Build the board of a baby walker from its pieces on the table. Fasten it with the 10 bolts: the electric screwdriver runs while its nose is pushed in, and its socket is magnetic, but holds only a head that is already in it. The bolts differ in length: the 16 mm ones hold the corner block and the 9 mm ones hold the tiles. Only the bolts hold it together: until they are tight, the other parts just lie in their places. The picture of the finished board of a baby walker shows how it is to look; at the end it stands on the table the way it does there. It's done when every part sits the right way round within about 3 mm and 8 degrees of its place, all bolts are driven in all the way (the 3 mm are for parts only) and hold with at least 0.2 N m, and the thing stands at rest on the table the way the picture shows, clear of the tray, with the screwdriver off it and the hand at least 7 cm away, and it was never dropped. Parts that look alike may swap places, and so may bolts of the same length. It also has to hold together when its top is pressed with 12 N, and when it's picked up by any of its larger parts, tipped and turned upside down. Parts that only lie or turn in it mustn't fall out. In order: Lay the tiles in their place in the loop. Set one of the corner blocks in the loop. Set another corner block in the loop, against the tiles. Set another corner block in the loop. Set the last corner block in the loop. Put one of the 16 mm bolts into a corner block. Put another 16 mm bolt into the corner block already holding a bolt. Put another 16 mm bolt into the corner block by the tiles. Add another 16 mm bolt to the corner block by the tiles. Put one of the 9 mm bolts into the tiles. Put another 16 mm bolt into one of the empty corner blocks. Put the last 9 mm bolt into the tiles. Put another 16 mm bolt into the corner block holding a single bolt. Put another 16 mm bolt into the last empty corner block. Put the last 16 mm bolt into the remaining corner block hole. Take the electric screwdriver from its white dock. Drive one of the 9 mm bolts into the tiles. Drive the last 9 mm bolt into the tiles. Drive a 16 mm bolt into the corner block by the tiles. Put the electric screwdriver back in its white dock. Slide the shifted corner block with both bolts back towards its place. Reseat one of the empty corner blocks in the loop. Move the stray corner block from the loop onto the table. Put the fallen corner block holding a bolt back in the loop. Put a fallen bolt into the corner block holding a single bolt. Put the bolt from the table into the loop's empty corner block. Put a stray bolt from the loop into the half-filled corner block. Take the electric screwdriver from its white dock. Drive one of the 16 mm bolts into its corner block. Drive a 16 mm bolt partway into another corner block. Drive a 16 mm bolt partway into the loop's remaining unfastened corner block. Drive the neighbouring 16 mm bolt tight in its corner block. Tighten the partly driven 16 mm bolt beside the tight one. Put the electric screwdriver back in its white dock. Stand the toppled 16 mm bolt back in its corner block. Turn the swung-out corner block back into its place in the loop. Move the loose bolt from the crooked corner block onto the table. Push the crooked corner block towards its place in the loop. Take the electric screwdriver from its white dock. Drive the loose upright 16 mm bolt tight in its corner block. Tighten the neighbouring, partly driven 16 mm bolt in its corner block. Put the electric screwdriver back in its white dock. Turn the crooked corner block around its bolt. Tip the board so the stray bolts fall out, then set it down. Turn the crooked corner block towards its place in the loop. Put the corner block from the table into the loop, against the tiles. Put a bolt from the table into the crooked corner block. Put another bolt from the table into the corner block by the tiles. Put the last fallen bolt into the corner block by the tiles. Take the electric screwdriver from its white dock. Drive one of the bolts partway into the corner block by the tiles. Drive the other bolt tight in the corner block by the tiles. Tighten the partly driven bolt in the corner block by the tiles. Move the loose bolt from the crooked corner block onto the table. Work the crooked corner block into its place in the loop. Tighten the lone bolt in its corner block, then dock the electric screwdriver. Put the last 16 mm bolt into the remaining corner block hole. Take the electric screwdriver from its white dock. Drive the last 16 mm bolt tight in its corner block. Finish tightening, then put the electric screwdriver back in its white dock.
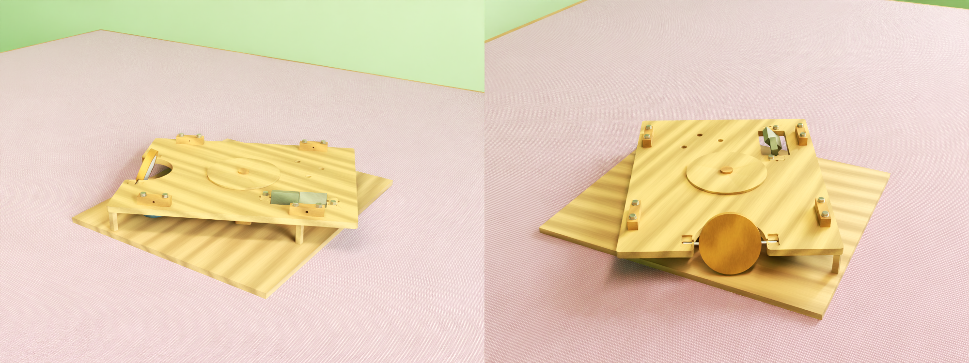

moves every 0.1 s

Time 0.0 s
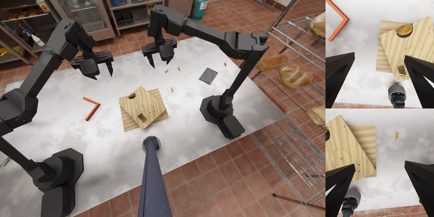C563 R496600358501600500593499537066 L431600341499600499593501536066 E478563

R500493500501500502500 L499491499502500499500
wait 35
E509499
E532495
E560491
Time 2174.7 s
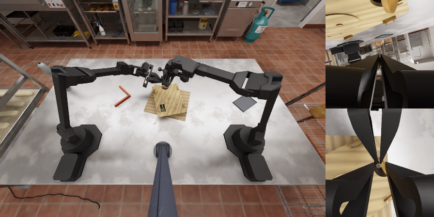C560 R496632372468586539523467592015 L498638375593533486524472593002 E500560

R494493503
R494494504
R494493504
R494493503
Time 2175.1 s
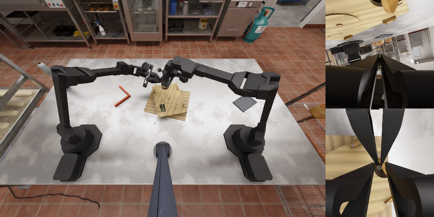C560 R496633373468587539523467592015 L498638375593533486524472593002 E500560

R494492503
R494492502
R495493502
R498495502
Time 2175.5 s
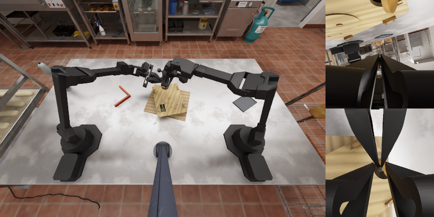C560 R495634373468586539524467592015 L498638375593533486524472593002 E500560

R500496502
R501497502
hold
R501492502
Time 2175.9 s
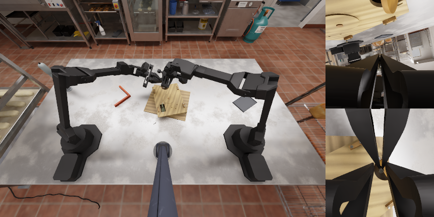C560 R495635373467586539523467592015 L498638375593533486524472593002 E500560

R501492502502501502485
hold
L502489503501500498500
hold
hold
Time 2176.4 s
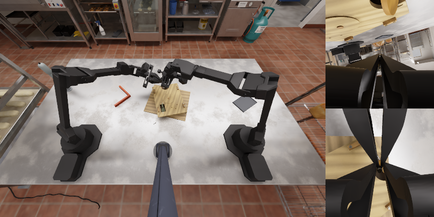C560 R495636373467586540524467591009 L498639375593533486524471593001 E500560

hold
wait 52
R500490501501500501514
R500487501501500502506
R499485501502500503500
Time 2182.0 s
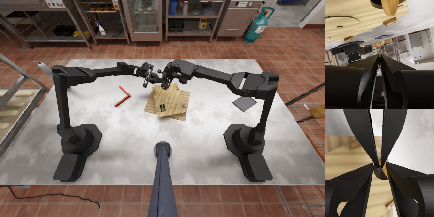C560 R496636373468586540524467591021 L498639375593533486524472593002 E500560

R498483501 L501487503
hold
R498476500
R498467498503500504500
R498462497
